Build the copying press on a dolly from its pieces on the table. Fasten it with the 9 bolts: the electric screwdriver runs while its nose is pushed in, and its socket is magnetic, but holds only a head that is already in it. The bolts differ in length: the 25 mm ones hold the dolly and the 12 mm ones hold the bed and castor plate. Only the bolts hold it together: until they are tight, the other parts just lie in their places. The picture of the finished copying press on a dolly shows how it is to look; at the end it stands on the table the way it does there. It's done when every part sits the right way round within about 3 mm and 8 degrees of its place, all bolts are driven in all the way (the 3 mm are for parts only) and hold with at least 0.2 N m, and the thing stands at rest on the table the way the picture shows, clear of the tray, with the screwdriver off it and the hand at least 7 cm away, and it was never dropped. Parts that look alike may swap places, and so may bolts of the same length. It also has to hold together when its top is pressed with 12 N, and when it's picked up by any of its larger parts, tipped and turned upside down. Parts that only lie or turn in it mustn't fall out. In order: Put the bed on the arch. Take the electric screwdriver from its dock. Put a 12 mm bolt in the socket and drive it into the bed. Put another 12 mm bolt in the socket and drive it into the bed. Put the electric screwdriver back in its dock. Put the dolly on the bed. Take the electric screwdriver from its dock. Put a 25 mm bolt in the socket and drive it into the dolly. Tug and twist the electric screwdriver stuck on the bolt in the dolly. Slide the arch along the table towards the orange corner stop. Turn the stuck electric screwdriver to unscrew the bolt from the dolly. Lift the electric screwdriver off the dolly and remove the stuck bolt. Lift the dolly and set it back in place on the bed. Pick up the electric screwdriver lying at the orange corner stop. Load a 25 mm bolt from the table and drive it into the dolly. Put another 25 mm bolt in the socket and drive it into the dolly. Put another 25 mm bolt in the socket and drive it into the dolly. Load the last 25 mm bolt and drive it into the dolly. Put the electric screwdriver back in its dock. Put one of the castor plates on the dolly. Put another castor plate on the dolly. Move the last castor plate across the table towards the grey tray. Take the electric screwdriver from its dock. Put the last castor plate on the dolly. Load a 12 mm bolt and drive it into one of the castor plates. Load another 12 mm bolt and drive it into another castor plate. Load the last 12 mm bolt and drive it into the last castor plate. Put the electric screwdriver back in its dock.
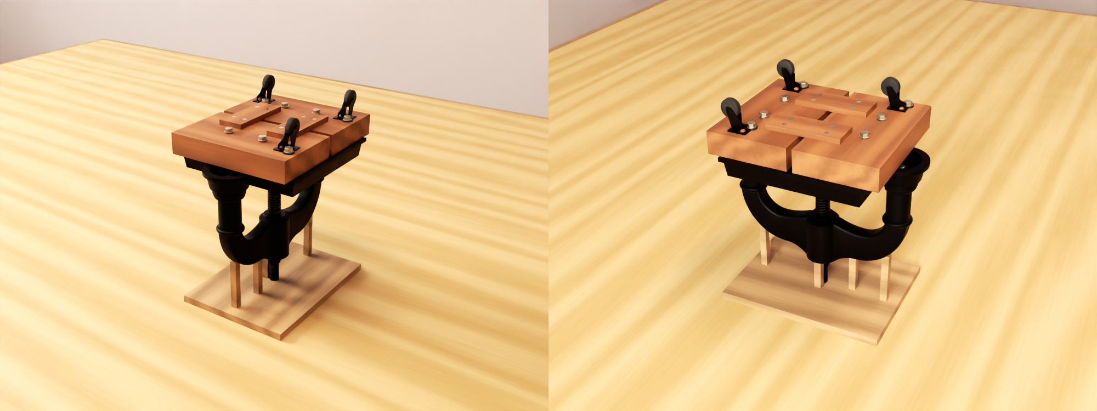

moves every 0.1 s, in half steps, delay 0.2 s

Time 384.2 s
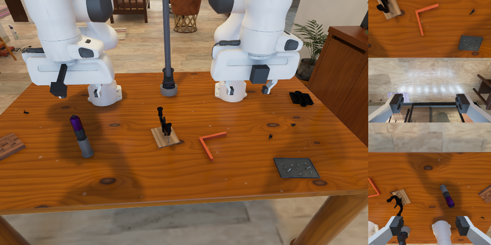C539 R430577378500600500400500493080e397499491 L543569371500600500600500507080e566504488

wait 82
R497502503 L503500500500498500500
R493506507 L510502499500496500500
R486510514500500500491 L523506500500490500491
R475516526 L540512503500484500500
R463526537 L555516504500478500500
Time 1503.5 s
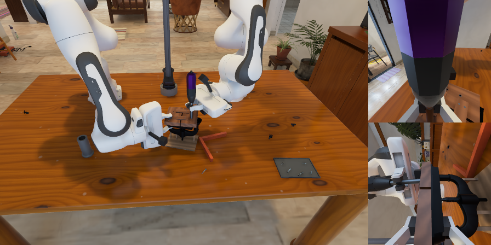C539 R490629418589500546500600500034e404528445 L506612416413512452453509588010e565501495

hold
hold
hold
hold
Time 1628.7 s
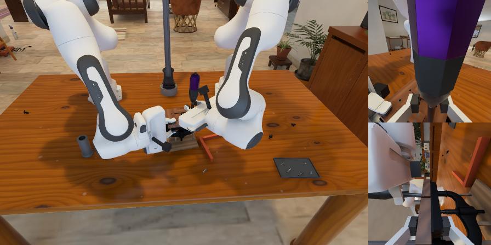C539 R494629411589500546500600500034e405532442 L508612422439506579578493562029e571524459

L500500500501520501500
L499500501501508501470
hold
hold
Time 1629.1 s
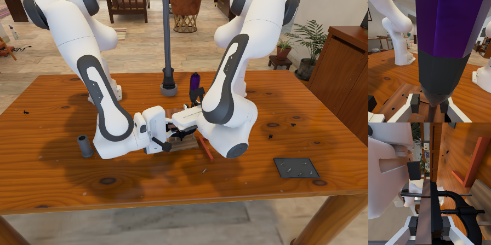C539 R494629411589500546500600500033e405532442 L508612422457505590590494544029e568532453

hold
hold
R501498501
L497498500
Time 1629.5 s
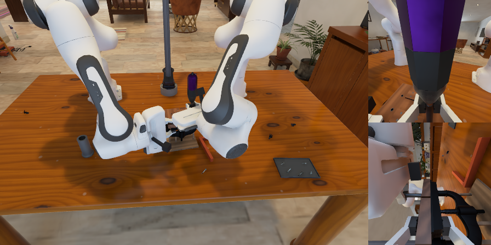C539 R494629411589500546500600500033e405532442 L508612423456504590590495544011e568532453

L497498497499494499500
L497498497499486499500
L497498497499476499500
L497498497499468499500
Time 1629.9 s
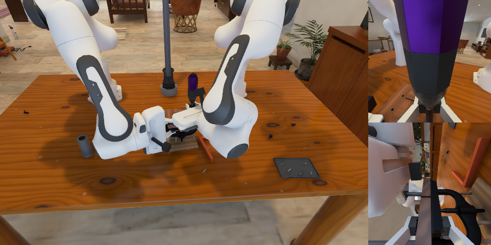C539 R493629411589500546500600500034e405532442 L508612423454504589588495546010e568532453

L499498496500464497500
L500498494500464497500
L501498496500464497500
L501498496500464497500
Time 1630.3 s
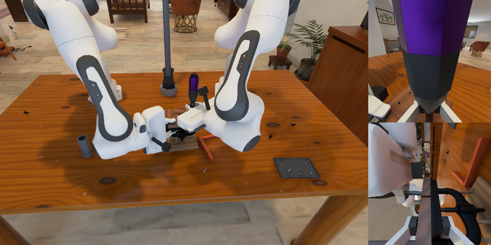C539 R494629411589500546500600500034e405532442 L507612422435504576575495565011e571526457

L503498494500464497500
L503498494500464497500
L504498496500464497500
L503498497501464496500
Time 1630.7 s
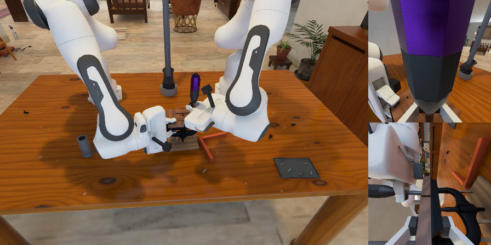C539 R494629411589500546500600500034e405531442 L507612421415503553553495585011e573518465

L503498497501464496500
L503498497501464496500
L503498497501464496500
L503498497503464497500
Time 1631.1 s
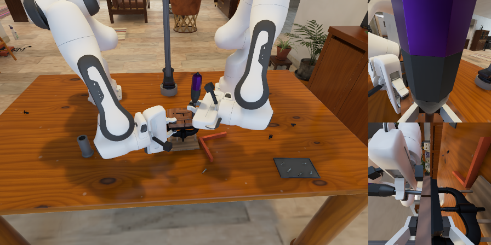C539 R494629411589500546500600500034e406532442 L506612420405503532532496595011e574514470

L504498499503464497500
L503498500503464497500
L504500501503464497500
L504500501503464497500
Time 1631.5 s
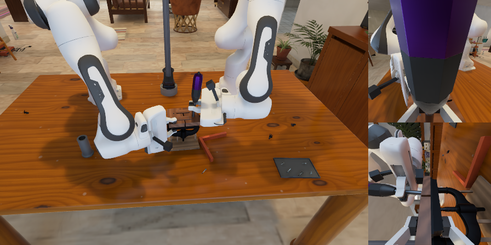C539 R495629412589500546500600500034e406532442 L507612420400504506506496600011e573509477

L501500501504464499500
L501500501504464499500
L504498501504464499500
L501500501504464499500
